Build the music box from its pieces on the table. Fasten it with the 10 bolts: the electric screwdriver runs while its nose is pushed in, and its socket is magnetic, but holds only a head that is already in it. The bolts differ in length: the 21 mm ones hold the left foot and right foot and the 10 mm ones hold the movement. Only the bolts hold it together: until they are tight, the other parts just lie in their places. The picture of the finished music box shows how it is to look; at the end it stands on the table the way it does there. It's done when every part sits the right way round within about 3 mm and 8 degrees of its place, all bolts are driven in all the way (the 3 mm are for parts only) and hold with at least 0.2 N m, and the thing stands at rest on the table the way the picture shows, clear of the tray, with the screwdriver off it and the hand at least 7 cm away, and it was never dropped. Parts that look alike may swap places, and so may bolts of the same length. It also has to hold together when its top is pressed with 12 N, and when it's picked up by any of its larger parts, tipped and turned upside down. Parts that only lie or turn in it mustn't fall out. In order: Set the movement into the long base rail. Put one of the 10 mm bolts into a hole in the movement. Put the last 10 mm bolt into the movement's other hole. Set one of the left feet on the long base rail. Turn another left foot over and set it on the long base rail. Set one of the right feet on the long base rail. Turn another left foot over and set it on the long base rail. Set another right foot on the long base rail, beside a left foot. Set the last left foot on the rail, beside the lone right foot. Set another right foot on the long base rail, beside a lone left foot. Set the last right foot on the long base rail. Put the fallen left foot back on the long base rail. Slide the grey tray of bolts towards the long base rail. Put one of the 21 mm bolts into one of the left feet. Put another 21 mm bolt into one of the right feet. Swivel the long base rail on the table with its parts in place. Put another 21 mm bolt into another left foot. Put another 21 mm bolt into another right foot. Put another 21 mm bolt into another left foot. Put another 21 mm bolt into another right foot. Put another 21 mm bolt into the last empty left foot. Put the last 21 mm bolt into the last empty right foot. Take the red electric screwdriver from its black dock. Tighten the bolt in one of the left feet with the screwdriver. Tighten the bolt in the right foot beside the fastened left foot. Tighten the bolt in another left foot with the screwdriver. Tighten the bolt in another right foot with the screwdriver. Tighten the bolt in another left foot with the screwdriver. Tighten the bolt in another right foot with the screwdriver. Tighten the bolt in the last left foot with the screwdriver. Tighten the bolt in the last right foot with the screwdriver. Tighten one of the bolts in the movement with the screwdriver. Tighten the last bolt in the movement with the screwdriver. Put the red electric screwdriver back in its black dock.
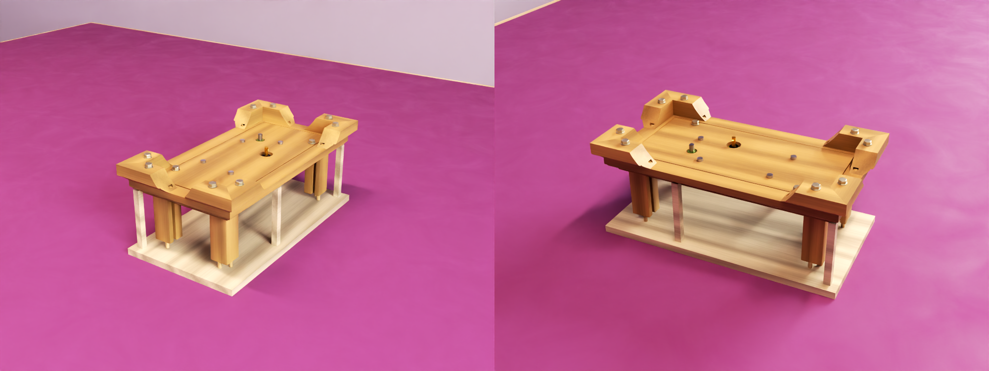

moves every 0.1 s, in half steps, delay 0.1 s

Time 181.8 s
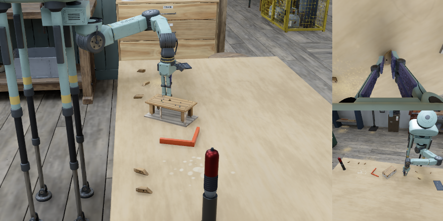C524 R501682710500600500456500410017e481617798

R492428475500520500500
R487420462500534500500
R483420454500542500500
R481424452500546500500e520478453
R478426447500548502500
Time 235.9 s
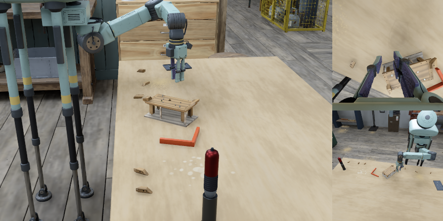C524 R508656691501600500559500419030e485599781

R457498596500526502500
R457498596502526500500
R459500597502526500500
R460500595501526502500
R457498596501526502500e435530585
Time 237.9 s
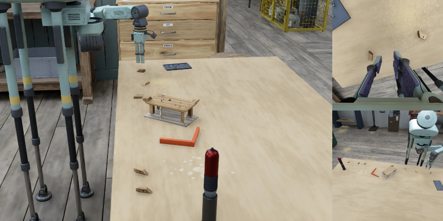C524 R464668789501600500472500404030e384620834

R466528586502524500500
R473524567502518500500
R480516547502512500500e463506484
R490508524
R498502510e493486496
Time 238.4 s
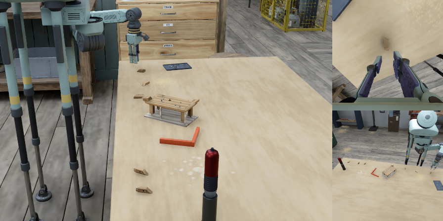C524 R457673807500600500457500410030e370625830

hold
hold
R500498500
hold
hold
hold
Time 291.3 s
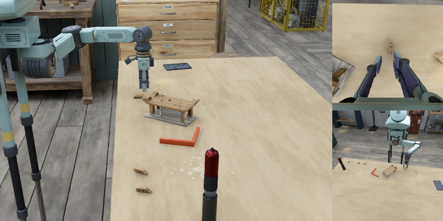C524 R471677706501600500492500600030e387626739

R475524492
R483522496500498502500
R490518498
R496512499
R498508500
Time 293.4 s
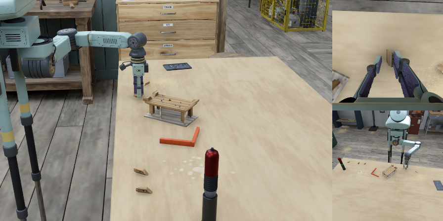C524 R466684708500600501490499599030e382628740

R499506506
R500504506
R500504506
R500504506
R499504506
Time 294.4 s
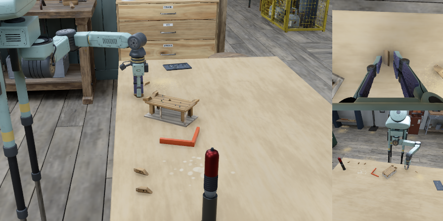C524 R466683711500600500490500599030e381628740

R511484499
R513488499
hold
R502498499
hold
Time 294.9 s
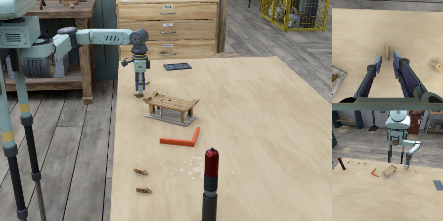C524 R468680711500600500490500599030e383626739

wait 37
R500500500500500500495
R496504499
R490508498
R488514499
R492520500
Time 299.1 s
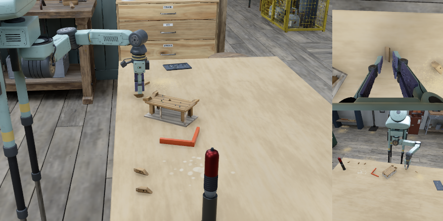C524 R467682710500600500490500599025e382627740

R496522499
R500520498
R500512498
hold
R500500500
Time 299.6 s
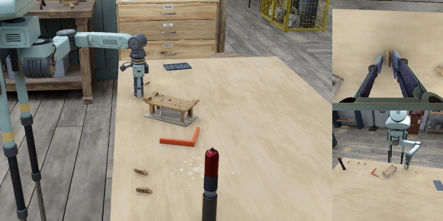C524 R466686710500600500490500599025e381629740

R500500500500500500488
hold
R500500500
hold
hold
R500500502494500499500
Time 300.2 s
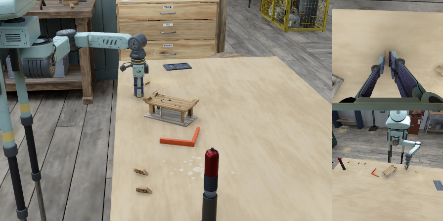C524 R466686710500600500490500599014e381629740

R499500504486500497500
R499498506478500497500
R500498506470500497500
R500500506468500496500
R500500508468500496500
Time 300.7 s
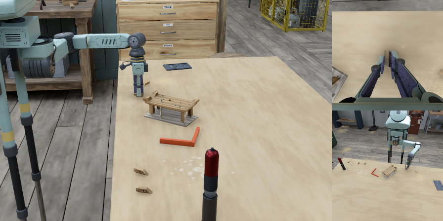C524 R466685711502598483490518598014e376636740

R499498506472500497500
R499500504476500498500
R499500504484500498500
R500500502494500500504
R499498504498500501500
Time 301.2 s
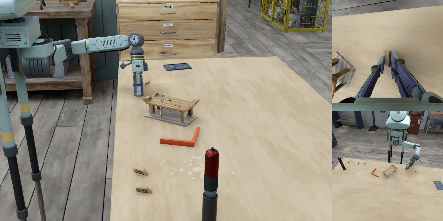C524 R466685713504593463491538592014e374642739

R499498506496500499500
R497496512496500499500
R499496514
R499494512504500501500
R499494510510500501500
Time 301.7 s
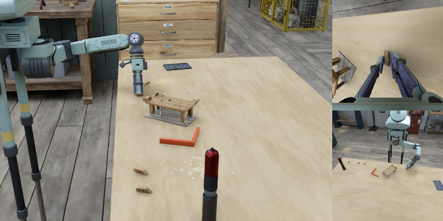C524 R466684715504592461491540591018e374641739

R500494508512500501500
hold
R502496500504500501500
R502490499508500500511
R503486497516500502500
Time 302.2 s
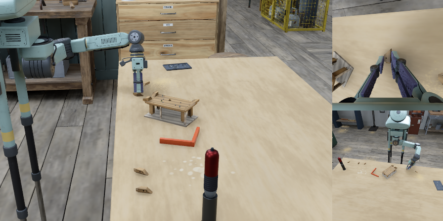C524 R466683716503594467491533594018e375638740

R505490495526500502500
R508494494530500503500
R508494494532500504500
R505494495528500503500
R505494497524500502500
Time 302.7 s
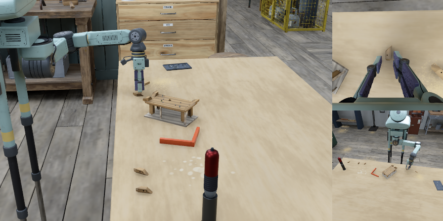C524 R467681715501600491490509599029e379628740

R502496499516500502500
R502498500
hold
hold
hold
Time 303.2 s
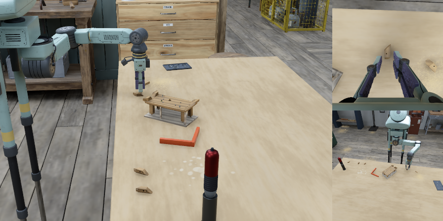C524 R468680715500600500490500600029e381626739

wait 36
R500502500500500500503
R494508499
R486518497
R488524499500502500494
R494526500
R498518500
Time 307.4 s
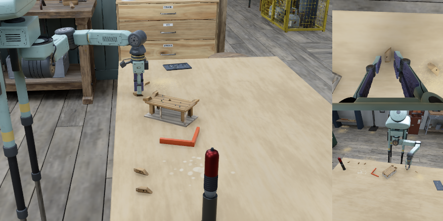C524 R466684714500600500491500600031e379628740

hold
hold
R500500500500500500473
hold
hold
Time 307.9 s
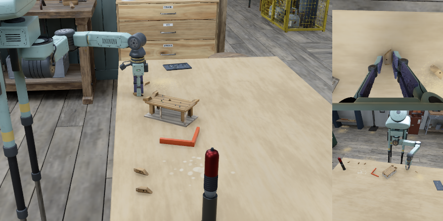C524 R466685714500600500491500600017e379628740

hold
hold
hold
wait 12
R500498500
R498490500
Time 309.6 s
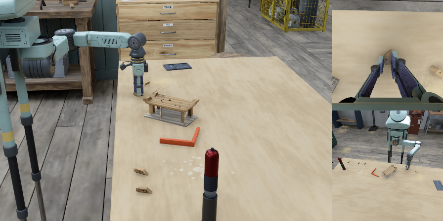C524 R466685714500600500491500600017e379628740

R499476498500498500500
R507456489500490500500
R516438479500480500500
R524432461500466500500
R533430444500452500500
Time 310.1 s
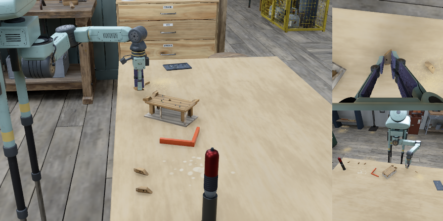C524 R469673710501600500477500597017e383622739

R537436435500446500500
R537438435500444500500
R535440437498442500500
R535444435498440500500
R540452432500438500500
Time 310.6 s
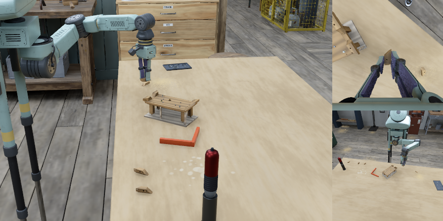C524 R478657693500600500432500573017e398609733

R544458424500432500500
R544470422500430500500
R545482421498430500500
R548492417498428500500
R549500420500428498500
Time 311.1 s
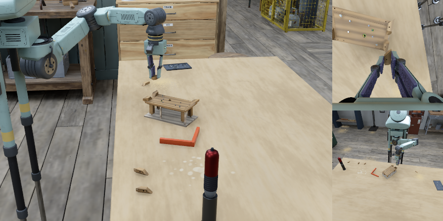C524 R489650672499600500402499519017e415599722

R551504420500428498500
R551512422500430498500e564496450
R550518418498426500500e570518450
R548524415500426500500
R545528419500428498500
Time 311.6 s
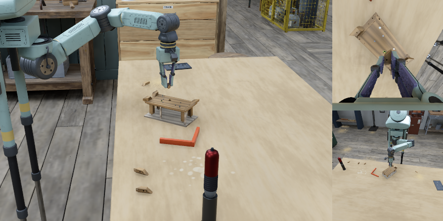C524 R502654651499600500410499455017e433599707

R545530421500430498500
R541532428499434498500
R539532436499438498500
R525530457500458498500
R511528480500480498500
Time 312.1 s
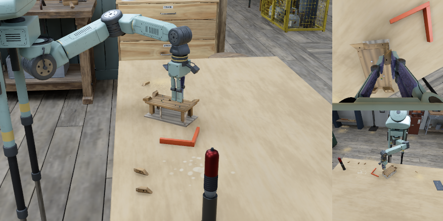C524 R512661633499600500447500415017e444600693

R502518499
R500508502
hold
hold
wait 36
R502506499
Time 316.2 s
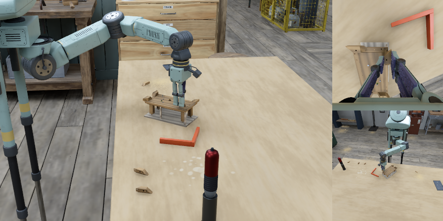C524 R512664633500600500448500414017e445601693

R507516498501500502500
R509520496
R507518498
R502512499
R498510500
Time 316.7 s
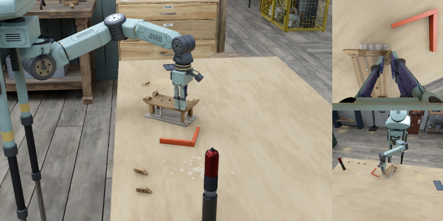C524 R514667632499600501448500414017e446603691

hold
R500508500
hold
hold
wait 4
R500508500501500502514
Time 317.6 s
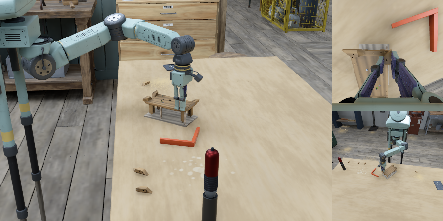C524 R513668632499600500448500414017e446603692

R500508500501500502508
hold
hold
hold
hold
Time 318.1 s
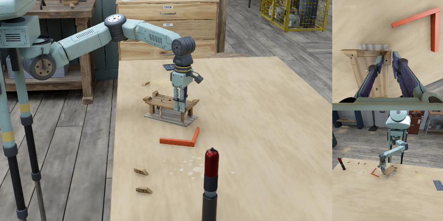C524 R513669632498600501448500414025e447603691

R500498500
R500490500
R500480498
R500472498
R500472500
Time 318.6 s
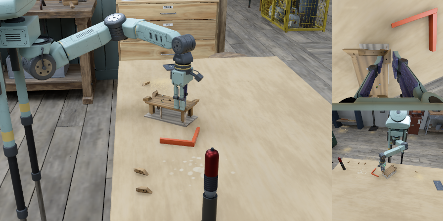C524 R513665632498600501448500414025e446602691

R500482502
hold
hold
hold
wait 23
R500496500
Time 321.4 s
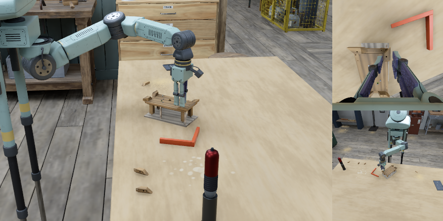C524 R513663632498600501448500414025e446601691

R499484498500504500500
R496478484500516500505
R487480455500540500500
R479488429500562500500
R477492418500572500500
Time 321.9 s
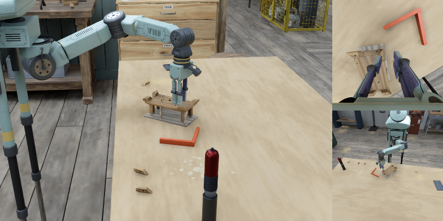C524 R511659624499600501428500431030e448600687

R479494418498572500500
R479494420498574500500
R476494422500576500500
R474494421500576500500
R474496421500572500500
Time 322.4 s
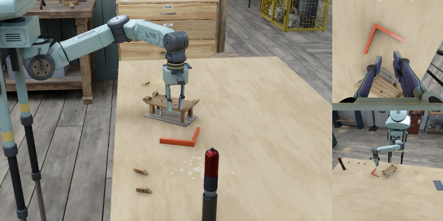C524 R505657603500600502400500491030e453602676

R476494422498572500500
R477492420498574500500
R476494422500574500500
R475498419500574500500
R476504422500572500500
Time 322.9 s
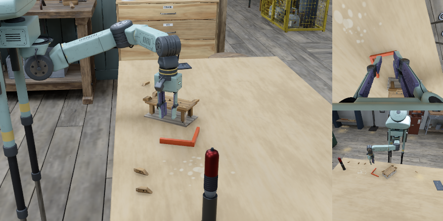C524 R498656582501600501416500555030e457604661

R476510422498574500500
R479516420498576501500
R481520421500574500500
R481530421500574500500
R478538422498572500500
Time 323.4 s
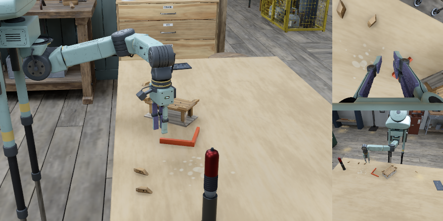C524 R492661562500600501469499595030e459609645

R477544420498574500500
R475546419500574500500
R478542422500572500500
R482536434498562500500
R486524451498546500500
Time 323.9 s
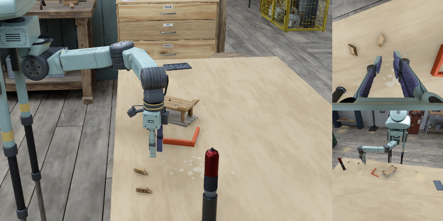C524 R487671542500600500532500595030e457617627

R491516471498526500500
R497506487500512500500
R500502498
hold
hold
hold
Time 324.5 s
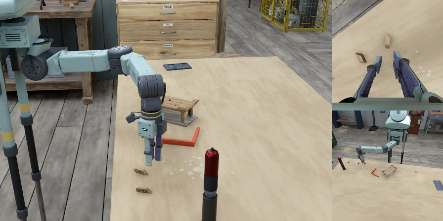C524 R485673538500600500543500590030e456618623

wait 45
R498500501
R494504507
R488510515498502500500
R485518525
R482522531500504500500
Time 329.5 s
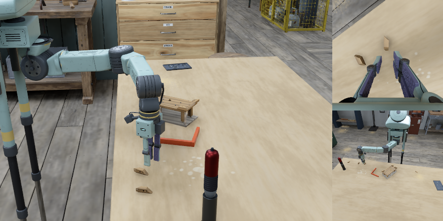C524 R483675541500600499544500590030e458618628

R481524532
R480524530500504500500
R483522525
R487520517
R494516509
